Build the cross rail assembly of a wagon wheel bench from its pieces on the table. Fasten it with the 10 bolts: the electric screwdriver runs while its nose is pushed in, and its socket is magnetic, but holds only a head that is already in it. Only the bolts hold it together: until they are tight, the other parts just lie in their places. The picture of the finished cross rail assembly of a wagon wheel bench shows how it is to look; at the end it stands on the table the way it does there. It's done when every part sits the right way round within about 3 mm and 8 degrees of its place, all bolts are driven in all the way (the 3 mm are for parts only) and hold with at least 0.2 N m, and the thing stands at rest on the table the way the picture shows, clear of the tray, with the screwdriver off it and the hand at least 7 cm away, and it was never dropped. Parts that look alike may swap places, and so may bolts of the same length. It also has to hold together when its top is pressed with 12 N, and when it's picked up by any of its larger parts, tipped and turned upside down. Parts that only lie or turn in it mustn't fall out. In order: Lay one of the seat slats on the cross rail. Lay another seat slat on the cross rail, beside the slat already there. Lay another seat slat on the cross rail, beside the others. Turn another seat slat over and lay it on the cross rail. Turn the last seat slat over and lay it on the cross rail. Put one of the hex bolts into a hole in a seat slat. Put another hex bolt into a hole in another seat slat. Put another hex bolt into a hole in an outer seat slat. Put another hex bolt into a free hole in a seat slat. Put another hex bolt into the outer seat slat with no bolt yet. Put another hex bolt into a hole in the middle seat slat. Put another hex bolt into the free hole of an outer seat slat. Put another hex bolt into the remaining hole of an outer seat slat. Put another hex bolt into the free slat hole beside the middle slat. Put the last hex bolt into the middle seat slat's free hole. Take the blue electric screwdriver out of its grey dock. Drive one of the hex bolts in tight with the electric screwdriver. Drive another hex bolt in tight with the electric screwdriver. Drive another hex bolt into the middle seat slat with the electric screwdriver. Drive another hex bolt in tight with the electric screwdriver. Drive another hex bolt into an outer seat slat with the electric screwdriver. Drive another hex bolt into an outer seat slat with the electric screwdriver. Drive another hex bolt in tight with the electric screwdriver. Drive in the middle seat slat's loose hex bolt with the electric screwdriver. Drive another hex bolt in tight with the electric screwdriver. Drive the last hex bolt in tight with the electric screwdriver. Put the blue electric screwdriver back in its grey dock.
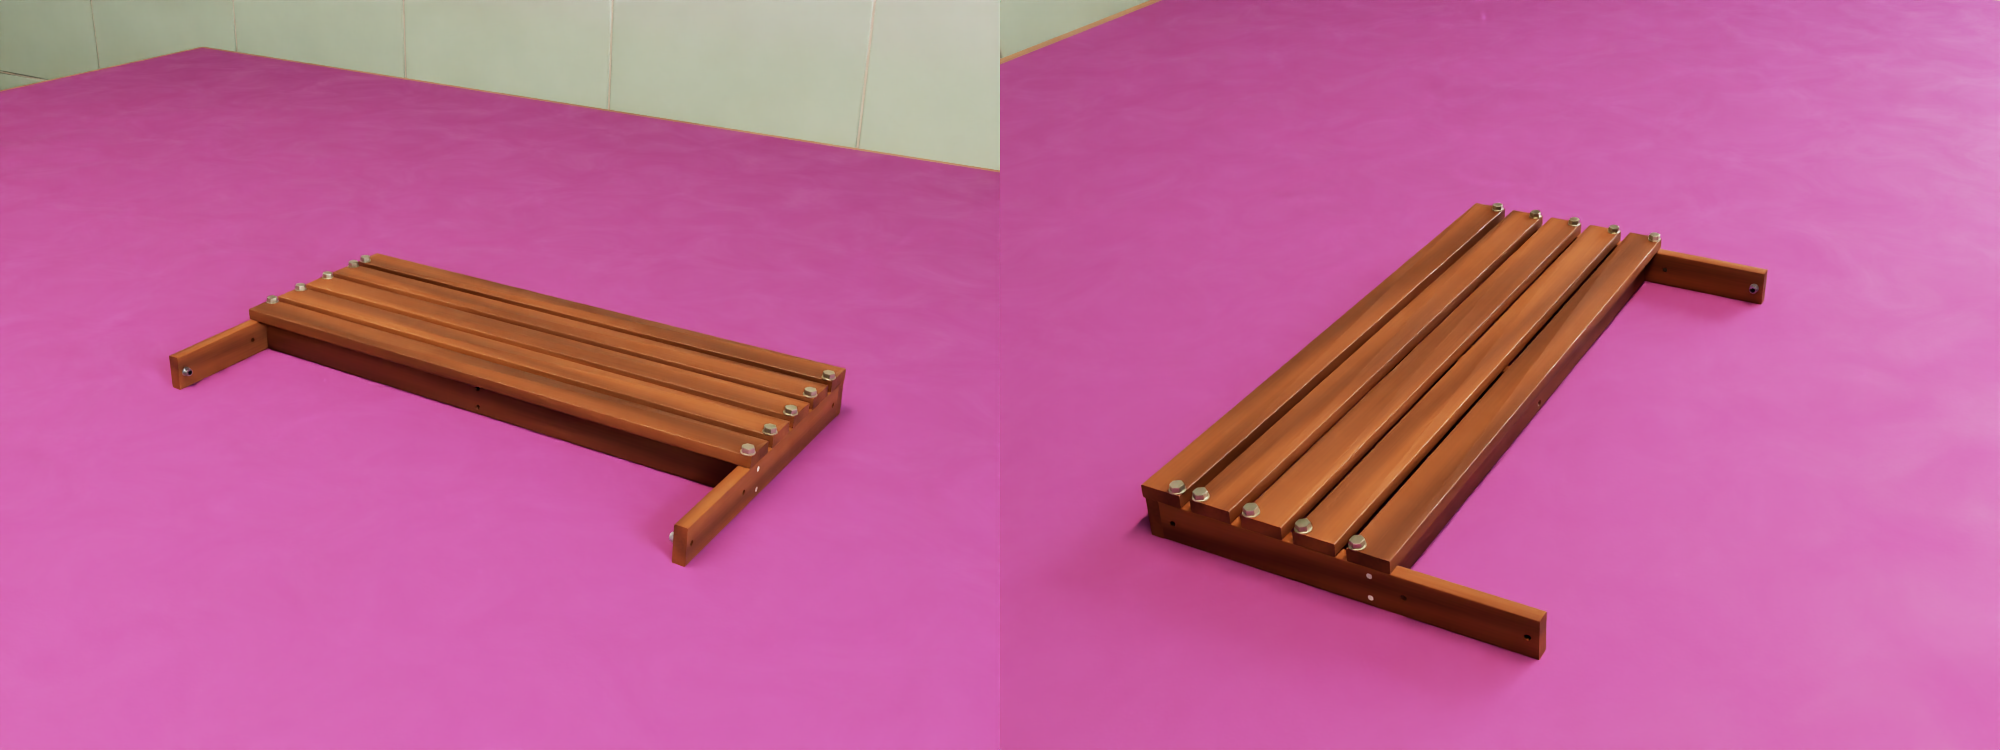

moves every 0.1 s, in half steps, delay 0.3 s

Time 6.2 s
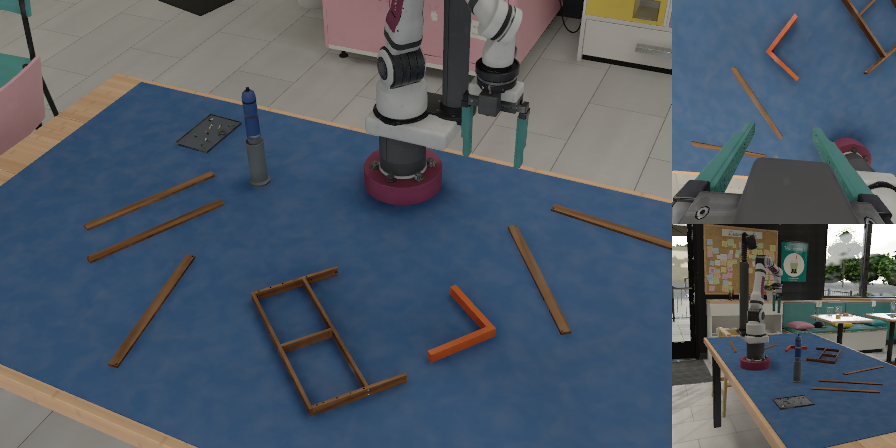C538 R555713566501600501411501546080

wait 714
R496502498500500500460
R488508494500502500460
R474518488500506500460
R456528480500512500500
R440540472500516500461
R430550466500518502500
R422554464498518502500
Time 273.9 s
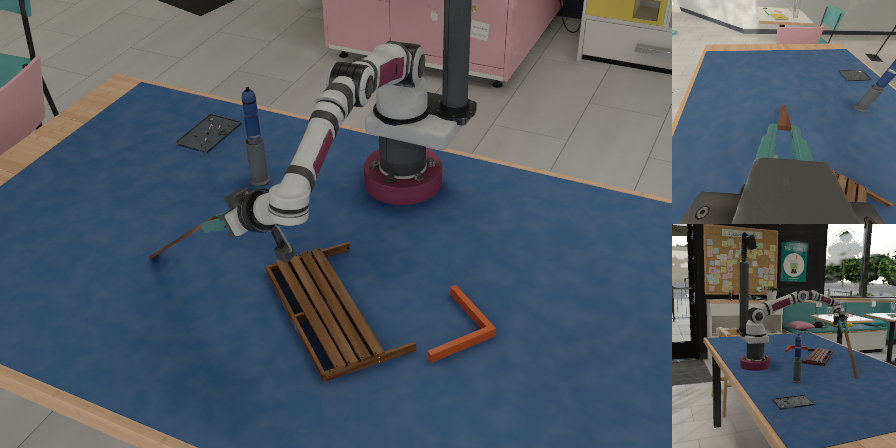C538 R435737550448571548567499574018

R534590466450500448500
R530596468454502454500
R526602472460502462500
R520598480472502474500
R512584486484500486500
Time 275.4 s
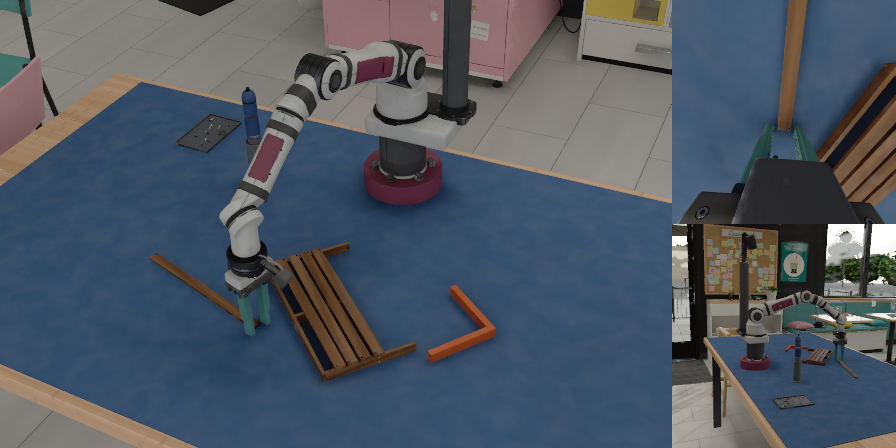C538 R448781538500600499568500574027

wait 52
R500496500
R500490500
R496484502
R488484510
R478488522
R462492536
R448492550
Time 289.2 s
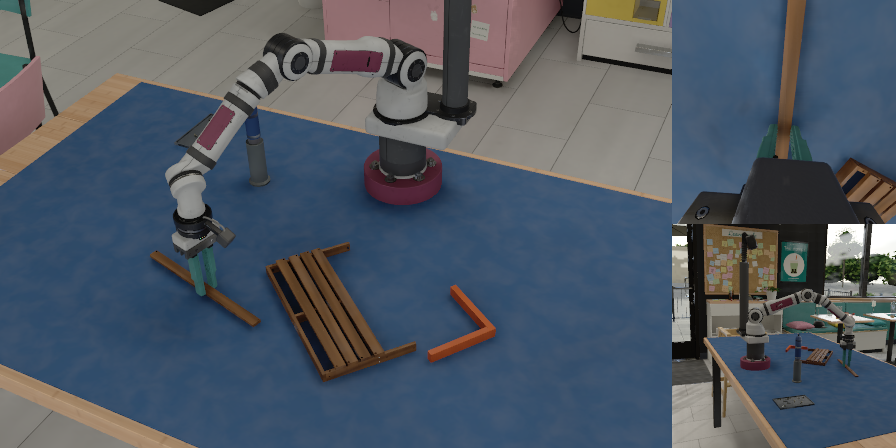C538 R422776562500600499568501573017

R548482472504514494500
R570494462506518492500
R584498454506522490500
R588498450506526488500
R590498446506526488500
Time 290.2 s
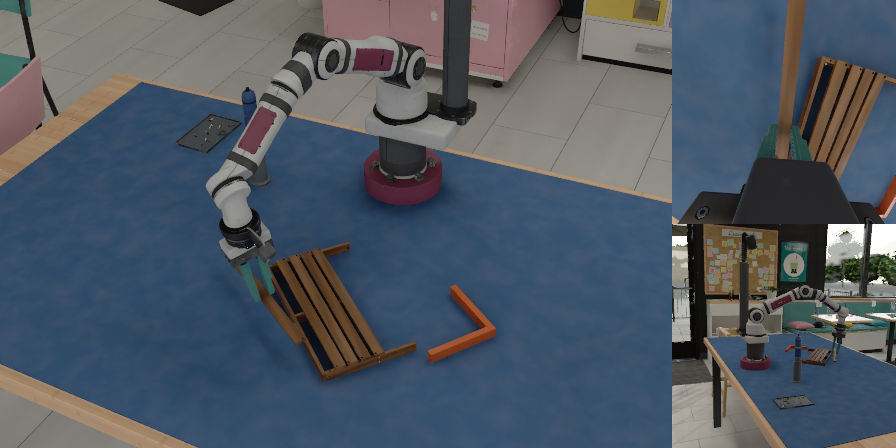C538 R458768542515599506588484545017

R526522484500508496500
R512518492
R502512498500500498500
hold
hold
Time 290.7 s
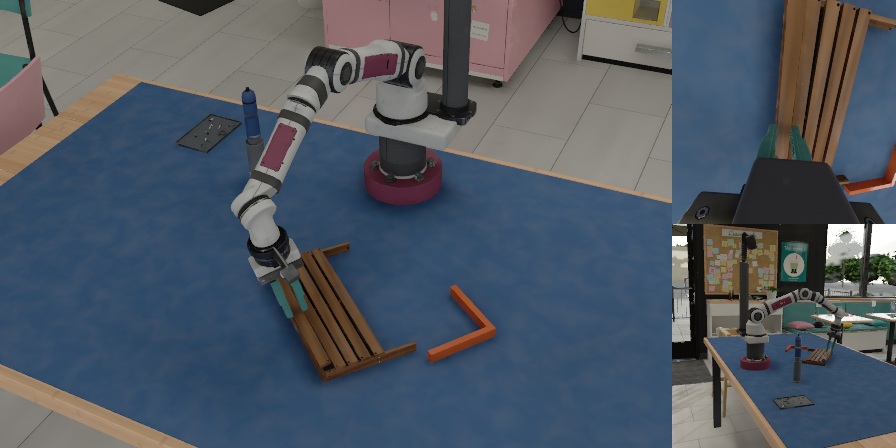C538 R467772537519598507591480537017

R500500500
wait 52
R500502500
R500506498500502500500
R500508498500502498500
R500508500
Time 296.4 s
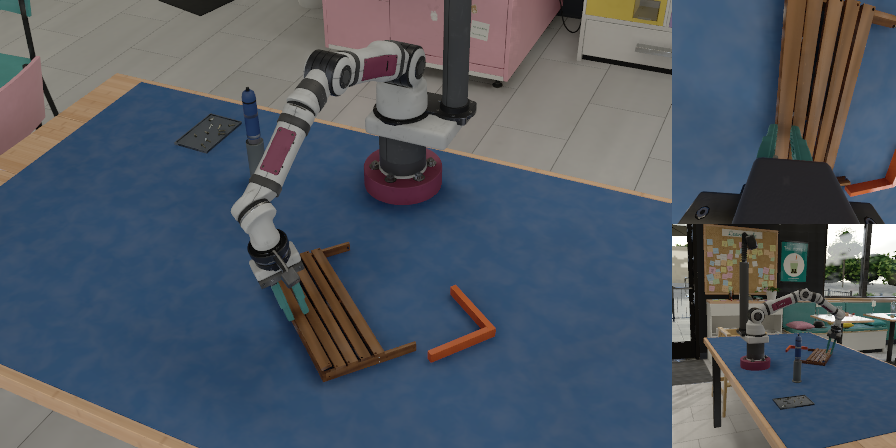C538 R467773537520598507591479537017

R500508500
R500506500
hold
hold
R500500500500500500514
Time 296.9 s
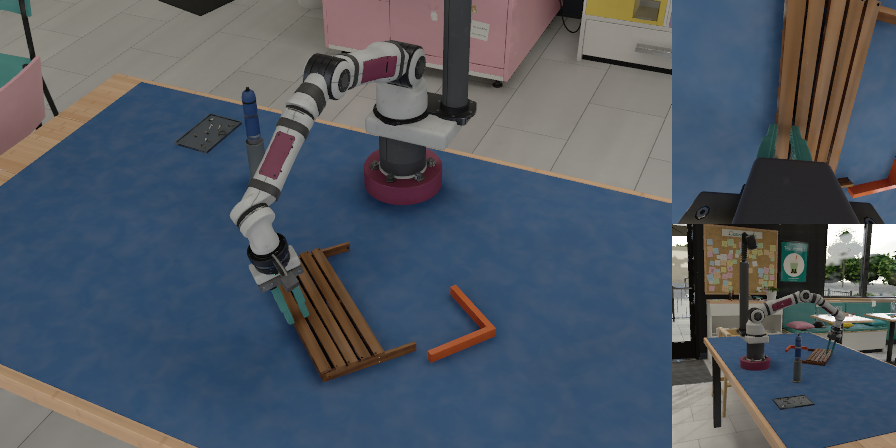C538 R467775537520598507591478536017

R500500500500500500505
hold
hold
hold
hold
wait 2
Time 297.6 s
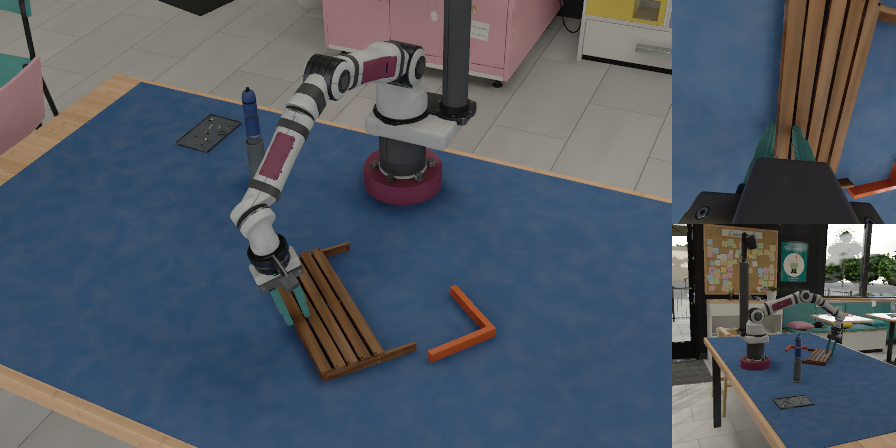C538 R466775537520598507591479536022

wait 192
R500498500
R500488500
R500478502
R498472510
R492474522500500502500
R484486542
R474496562500500502500
R468502582502500502500
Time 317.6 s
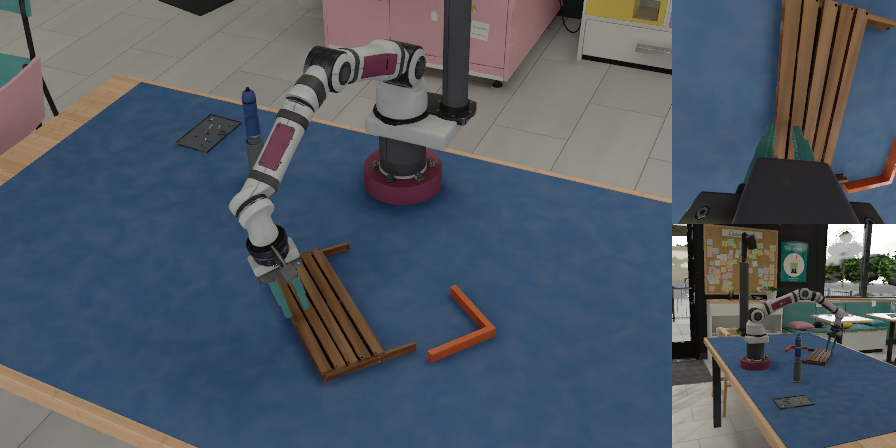C538 R465769540519598506591480536022

R462502596502500504500
R460502600502500504500
R460502602502500504492
R460504602504500504500
R460504604504498506500
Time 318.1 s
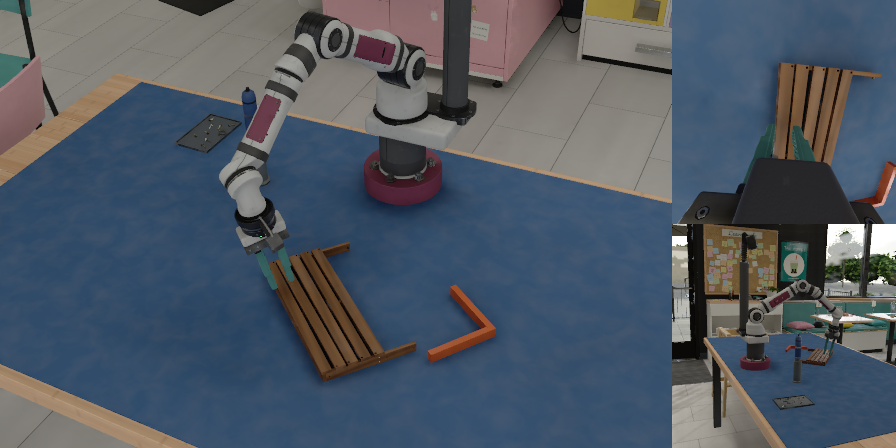C538 R457770561517598505592482536022

R460504604
R460504602504500504500
R458504602504500506500
R458504602
R458504604502500504500
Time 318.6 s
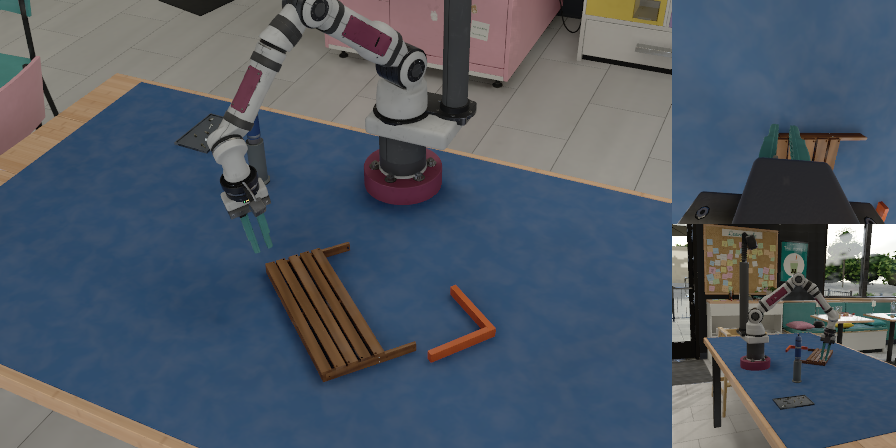C538 R446771587513599506592485536014

R458502602502500506500
R458502602504500506500
R458504602
R458504602504498504500
R458504602504498506500
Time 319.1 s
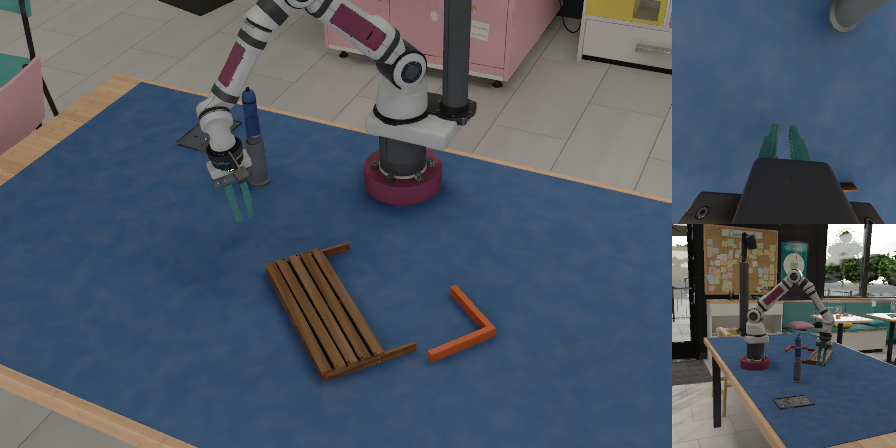C538 R434771617509599506593489536014

R458504602504500506500
R458502604502500506500
R460502606502500506500
R460502604504500506500
R460502602
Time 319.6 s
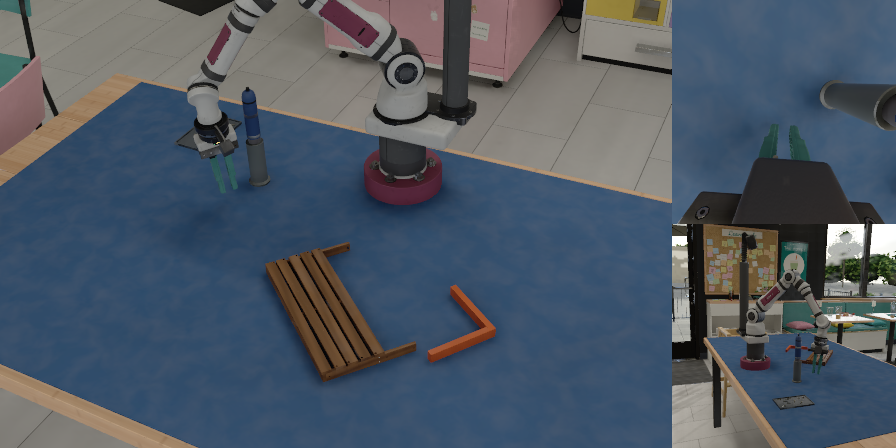C538 R424772641505600506593493536014

R458502602504500504500
R456504604504500506500
R456504602
R458504604502500506500
R458504604502500506500
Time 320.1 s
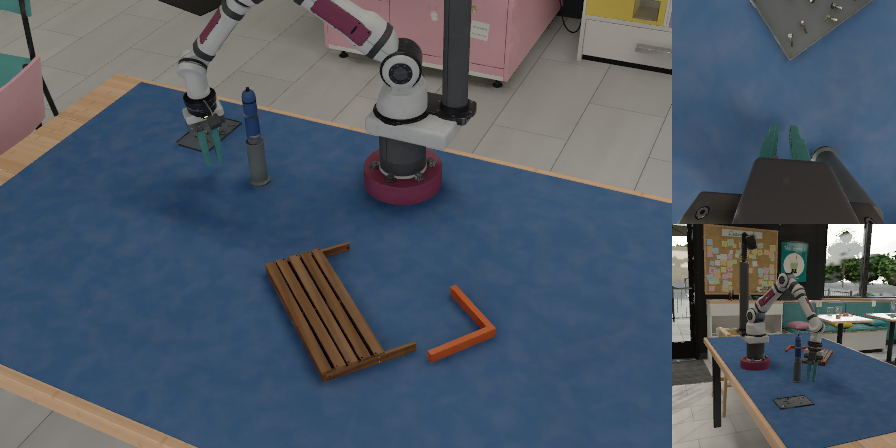C538 R413773668502600507593496536014

R458502602504500506500
R460502596504498506500
R470508576
R478516554502500504500
R486518532
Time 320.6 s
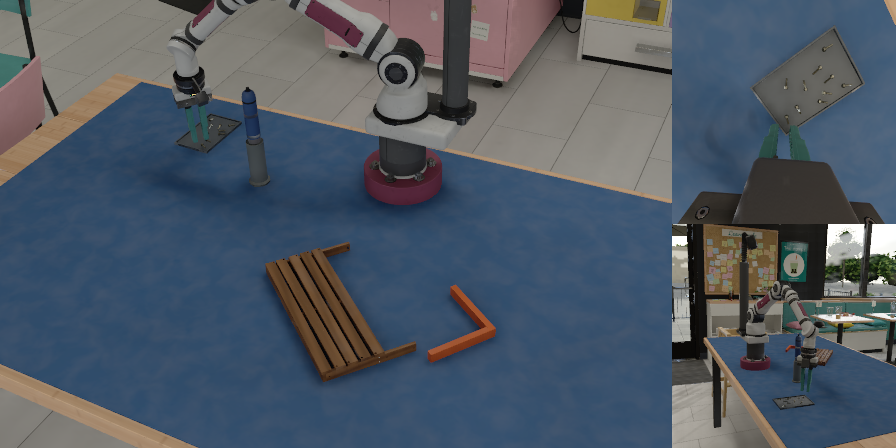C538 R401774696497600508593500536014

R492516514
R496510504
hold
hold
R500500500
